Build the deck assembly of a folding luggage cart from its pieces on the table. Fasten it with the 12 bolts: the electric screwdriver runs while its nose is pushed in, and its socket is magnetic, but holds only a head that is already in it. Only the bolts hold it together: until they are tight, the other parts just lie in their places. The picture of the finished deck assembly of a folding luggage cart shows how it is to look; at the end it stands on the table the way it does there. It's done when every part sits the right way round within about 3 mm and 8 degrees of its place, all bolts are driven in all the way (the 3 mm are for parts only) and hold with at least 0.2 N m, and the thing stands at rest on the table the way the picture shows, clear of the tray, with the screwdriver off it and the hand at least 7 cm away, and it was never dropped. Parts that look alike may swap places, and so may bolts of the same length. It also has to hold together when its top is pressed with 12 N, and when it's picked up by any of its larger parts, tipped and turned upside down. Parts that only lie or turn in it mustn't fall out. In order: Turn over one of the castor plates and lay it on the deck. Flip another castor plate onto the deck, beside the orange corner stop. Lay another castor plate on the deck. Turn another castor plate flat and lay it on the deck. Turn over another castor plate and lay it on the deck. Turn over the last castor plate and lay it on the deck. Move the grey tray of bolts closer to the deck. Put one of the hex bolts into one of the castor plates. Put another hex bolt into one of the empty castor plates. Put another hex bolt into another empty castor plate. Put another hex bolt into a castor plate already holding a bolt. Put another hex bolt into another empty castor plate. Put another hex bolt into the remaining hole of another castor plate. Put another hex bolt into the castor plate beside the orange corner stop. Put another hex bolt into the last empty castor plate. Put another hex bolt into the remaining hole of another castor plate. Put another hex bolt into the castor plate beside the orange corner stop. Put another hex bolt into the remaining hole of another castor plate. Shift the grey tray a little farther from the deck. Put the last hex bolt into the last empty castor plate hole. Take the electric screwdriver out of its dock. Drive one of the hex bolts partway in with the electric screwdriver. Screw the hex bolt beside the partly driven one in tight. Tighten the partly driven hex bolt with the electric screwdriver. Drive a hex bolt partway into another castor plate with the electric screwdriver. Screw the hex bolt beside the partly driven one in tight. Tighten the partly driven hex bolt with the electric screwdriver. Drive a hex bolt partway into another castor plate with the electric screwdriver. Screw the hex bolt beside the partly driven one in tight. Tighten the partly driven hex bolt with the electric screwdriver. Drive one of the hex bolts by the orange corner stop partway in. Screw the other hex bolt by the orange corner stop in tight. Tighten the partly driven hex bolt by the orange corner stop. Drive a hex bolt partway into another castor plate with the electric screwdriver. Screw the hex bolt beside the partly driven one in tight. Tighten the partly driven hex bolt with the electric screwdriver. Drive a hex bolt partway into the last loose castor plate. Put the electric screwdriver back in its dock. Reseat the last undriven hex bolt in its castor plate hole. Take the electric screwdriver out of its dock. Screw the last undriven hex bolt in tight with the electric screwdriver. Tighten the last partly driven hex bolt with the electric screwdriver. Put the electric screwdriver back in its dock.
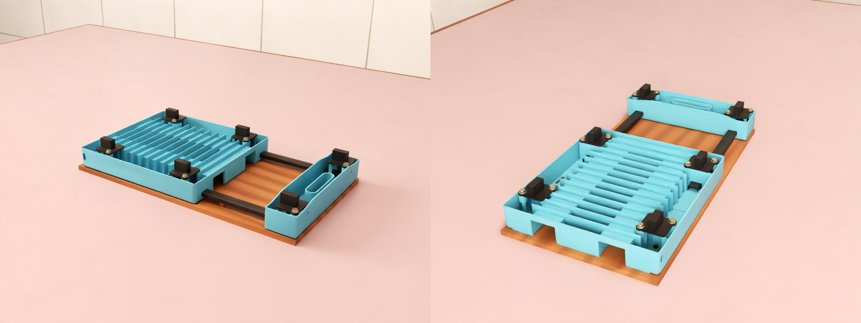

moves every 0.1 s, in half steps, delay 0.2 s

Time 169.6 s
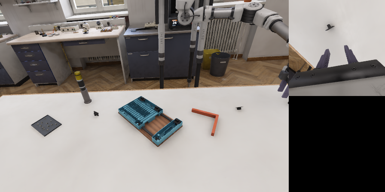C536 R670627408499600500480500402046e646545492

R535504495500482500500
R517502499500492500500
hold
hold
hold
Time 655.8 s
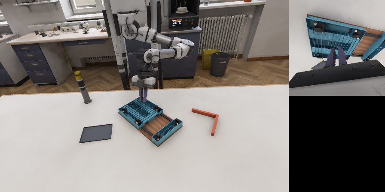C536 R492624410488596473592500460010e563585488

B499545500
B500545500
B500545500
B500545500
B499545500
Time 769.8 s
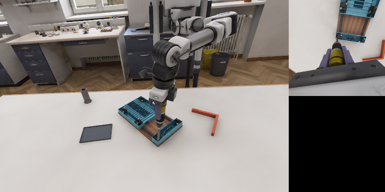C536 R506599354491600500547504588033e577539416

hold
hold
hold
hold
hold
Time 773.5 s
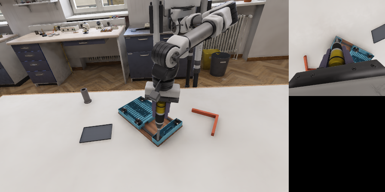C536 R506599354490600498400490502033e575530418

R500500500504440501500
R500500500503466500500
hold
hold
hold
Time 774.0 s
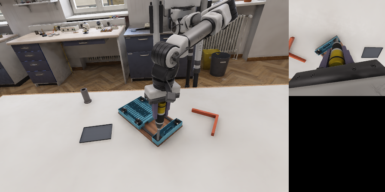C536 R506599354491600498408491462033e574528418

hold
hold
hold
R496500499501500496500
R484500497502500486500
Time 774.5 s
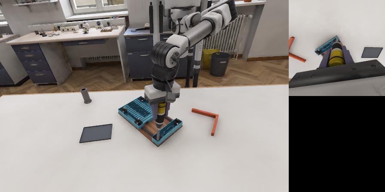C536 R506599354491600498408491462033e574528418

R477500496501500483500
R486502498
R496506499498512499500
R500508500499536502500
R498510499499560502500
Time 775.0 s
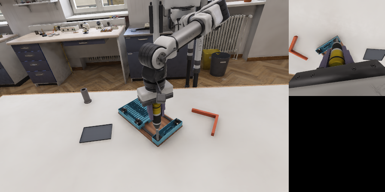C536 R503600353500600499406500465033e566528417

R498510499500580500500
R498510499502592501500
R500510500500596503500
R500508500500590503500
R499508502499578502500
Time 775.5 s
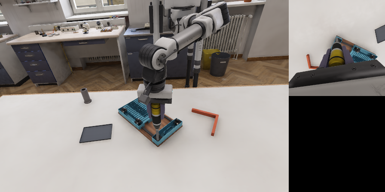C536 R503600353500600500406500534033e567532416

R499508502500556500500
R500508500502528501500
R500510500
hold
hold
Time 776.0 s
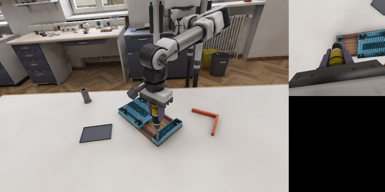C536 R503600353499600500427500569033e568533416

hold
hold
hold
R500510500
hold
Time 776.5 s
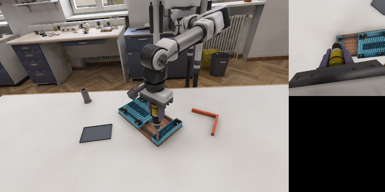C536 R503600353499600500427500569033e568533416

hold
hold
hold
R499510502
hold
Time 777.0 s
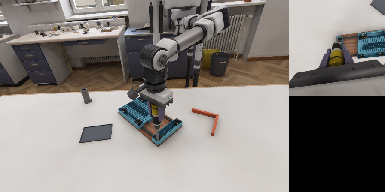C536 R503601353499600500427500569033e568534415

hold
hold
R500510500
hold
hold
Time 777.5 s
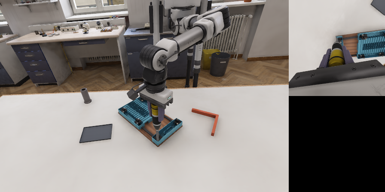C536 R502601353499600500427500569033e568534415

hold
hold
R500510500
hold
hold
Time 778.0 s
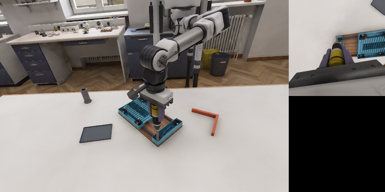C536 R503601353499600500427500569033e568534415

hold
hold
hold
hold
hold
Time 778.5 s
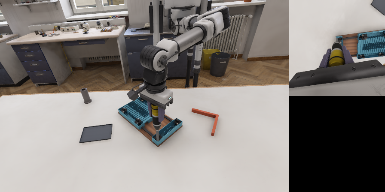C536 R503601353499600500427499569033e568534415

hold
hold
hold
hold
hold
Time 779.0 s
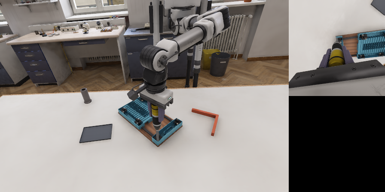C536 R503601353499600500427499569033e568534415

hold
hold
hold
hold
hold
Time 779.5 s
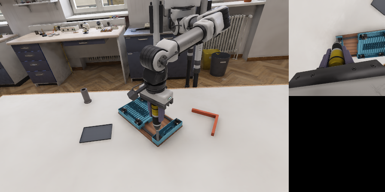C536 R503601353499600500427499569033e568534415

hold
hold
R496508502500502497500
R487506503498502490500
R479504503497500482500
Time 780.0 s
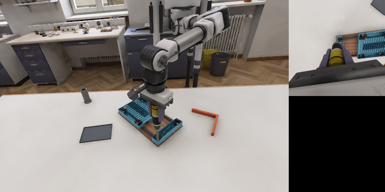C536 R502601353500600500428500569033e568534415

R468506504496500473500
R461508506496500468500
R458512507494500466500
R461514506494500469500
R466516506495500472500
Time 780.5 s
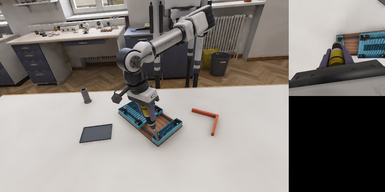C536 R494602355525597496430521569033e548532414

R475514505497500479500
R485510503499500489500
R494502500501500496500
R497490500
R502476501502504501500
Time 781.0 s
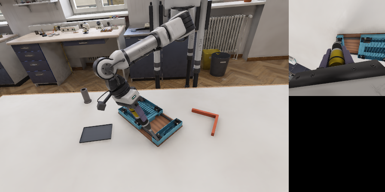C536 R488603356542591493435535568033e533536415

R507460504506514505500
R515458504514528509500
R522466505521544512500
R528480507524556515500
R530486507523560519500
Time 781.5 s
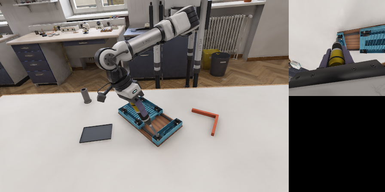C536 R491596357535594494449524582033e541530415

R530490507522560521500
R532492506520562520500
R532496509516564518500
R532498509513564519500
R532498509510560519500
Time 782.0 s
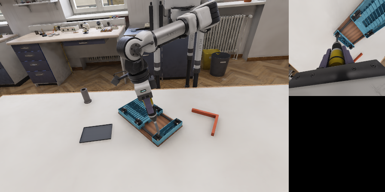C536 R499594358515599498500502600033e561529416

R529498506509554518500e558506509
R522500505506544515500
R515500504504530511500
R509500502502518507500
R504498501
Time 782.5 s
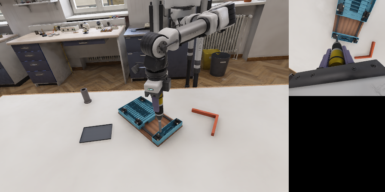C536 R506594360500600501543499590033e575531418

R502498501500502500500
hold
hold
hold
hold
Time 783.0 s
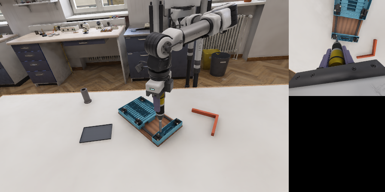C536 R506594360499600501546499589033e576532418

hold
hold
hold
hold
hold
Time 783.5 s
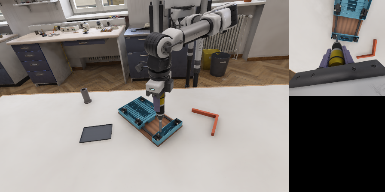C536 R506594360499600501546499589033e576532418

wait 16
R499498502
R496502502
R492508504
R489518504
R488522505
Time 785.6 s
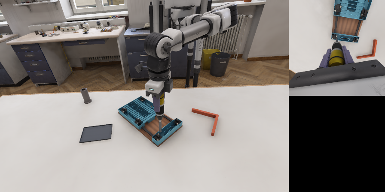C536 R506595360499600501546499589033e576532417

R492518504
R499512502
R502506501
R502504501
R500510500
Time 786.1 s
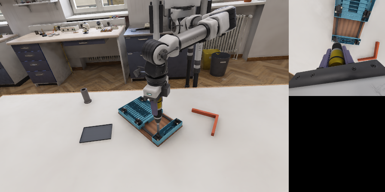C536 R504599361499600501546500589033e575534417

R500512500
R500512500
R500512500
hold
R500510500
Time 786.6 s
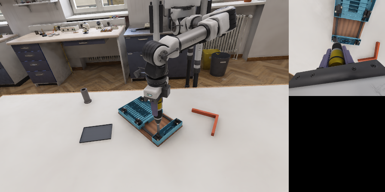C536 R504600361499600501546500589033e575535417

hold
hold
hold
hold
hold
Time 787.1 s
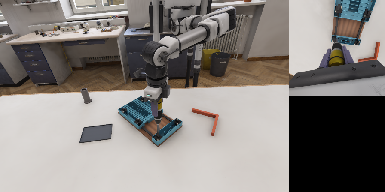C536 R504601361499600501546500589033e575535417

hold
hold
R500510500
hold
hold
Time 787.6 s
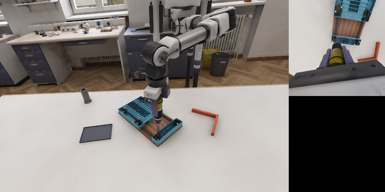C536 R504601361499600501546500589033e575535417

hold
hold
hold
hold
R500510500
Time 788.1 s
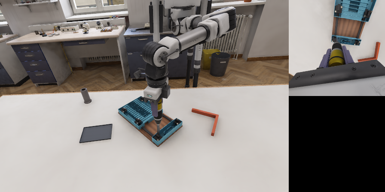C536 R504601361499600501546500589033e575535417

hold
hold
hold
hold
hold
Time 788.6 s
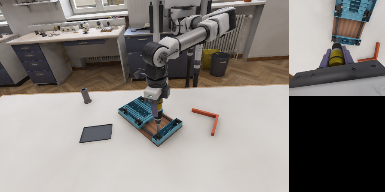C536 R504601361499600501546500589033e575535417

hold
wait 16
R507506504496500507500
R518504510491500514500
R528504516486500523500
R533508520483500527500
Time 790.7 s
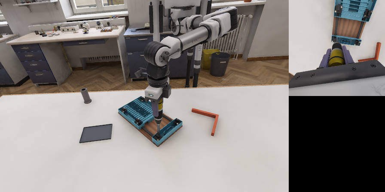C536 R506601362494600498546505589033e580535418

R536512520483500530500
R536514520484500528500
R530516517485500524500
R524514515488500521500
R515510510493500512500
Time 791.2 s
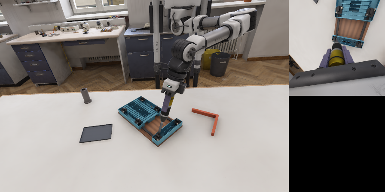C536 R514603367468593482541531586033e606541431

R507504504498500506500
R502492501
R503478500503500497500
R506454500506500490500
R514442499514500480500
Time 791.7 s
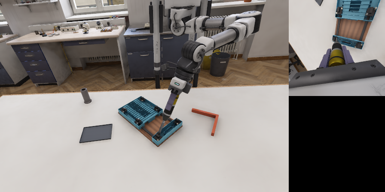C536 R517602369463591480540535585033e611542434

R524454499527502465500
R531476497537502453500
R531494497537502453500
R527504499531502460500
R523508501520500473500
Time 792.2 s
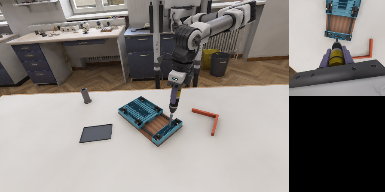C536 R523593368494600504546499589033e594530426

R514506502511500483500
R507502501506500492500
hold
hold
hold
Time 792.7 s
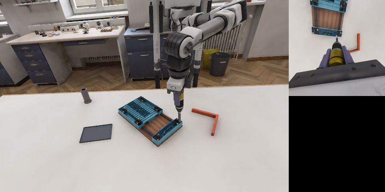C536 R526594368508599515545483587033e586530422

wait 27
R496500502500500497500
R492502504498500496500
R487506510497502495500
R483510511495502493500
R481514513496500492500
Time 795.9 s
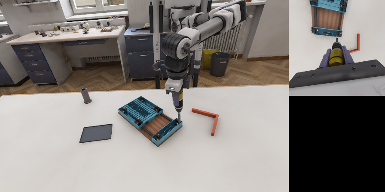C536 R525595369510599514545483587033e585529422

R483516511496500492500
R491512508
R496508505
R500506503
R502504501
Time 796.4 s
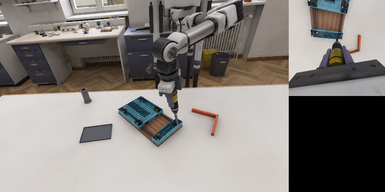C536 R521599372515598511545483588033e583529421

hold
hold
hold
R500504500
hold
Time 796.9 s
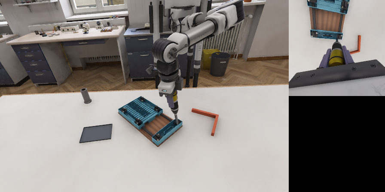C536 R521599372515598511545483588033e583529421

R500502500500500500500
hold
R500502500498492499500
R500502500497474497500
R500500500493450496500
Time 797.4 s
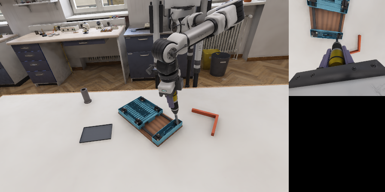C536 R521600372516598510543484589033e582529421

R500500500490426494500
R499502502486412491500
R497502500485408490500
R500502500486410491500
R500502500487418494500e503506500
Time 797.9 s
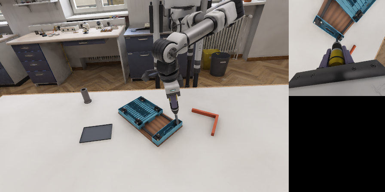C536 R521600372516598510479494597033e581526421

R500502500490436494500
R500502500496468499500
R500502500499490502500
hold
hold
